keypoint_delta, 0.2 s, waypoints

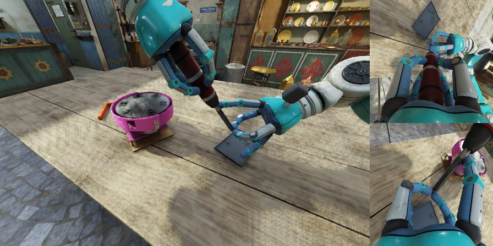R 113 192 221, -84 54 1, 12 17 98, 3, tips 0 -8 111, 75 0 122, 0 9 111, -75 0 122. L 28 75 224, 61 79 -3, 56 -41 72, 23, tips 0 19 122, 20 0 123, 0 -18 122, -16 0 122. Base. Head 7 37. Camera 313, 0 60 80, 100 0 0

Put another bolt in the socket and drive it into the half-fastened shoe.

R500500500499499495500501504t500498500i500500500m500501500r500500500 L500500500492506489509493511t502478487i464497474m509534476r528497482 B500500500 E499500
